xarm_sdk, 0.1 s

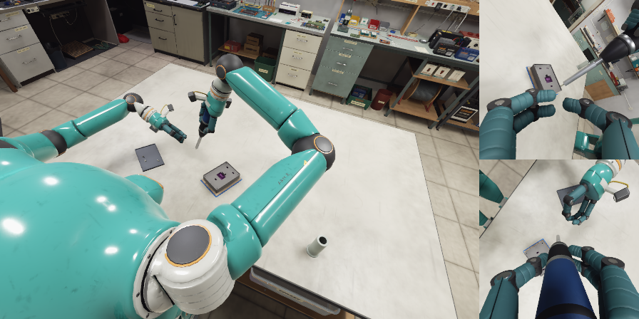R 469 -14 1052, 3 35 -94, 81 55 23, 27, tips 0 -23 144, 12 21 145, -12 21 146. L 474 89 931, 0 -89 -45, -65 -34 68, 9, tips 0 13 130, 12 -12 131, -12 -12 131. Base. Camera -33 -307 1530, 64 20 -74, 38 -92 8
right.set_servo_cartesian([469.4, -13.6, 1052.2, 166.3, -15.5, 127.9])
right.set_gripper_position(181)
right.move_thumb(0.0, -22.7, 144.4)
right.move_index(11.5, 21.1, 145.4)
right.move_middle(-11.5, 21.4, 145.7)
left.set_servo_cartesian([473.6, 88.8, 931.2, 123.3, -35.6, -21.2])
left.set_gripper_position(58)
left.move_thumb(0.0, 13.4, 129.6)
left.move_index(11.5, -12.4, 131.0)
left.move_middle(-11.5, -12.2, 130.8)
base.move(0.0, 0.0, 0.0)

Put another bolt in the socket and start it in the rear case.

right.set_servo_cartesian([456.7, -15.3, 1015.7, 171.8, -7.3, 131.2])
right.set_gripper_position(82)
right.move_thumb(0.0, 7.4, 130.4)
right.move_index(11.5, -2.7, 134.6)
right.move_middle(-11.5, -3.2, 135.7)
left.set_servo_cartesian([471.8, 104.9, 931.3, 131.9, -42.5, -31.7])
left.move_thumb(0.0, 13.4, 129.7)
left.move_index(11.5, -12.1, 131.0)
left.move_middle(-11.5, -11.9, 131.1)
base.move(0.0, -0.2, 0.0)
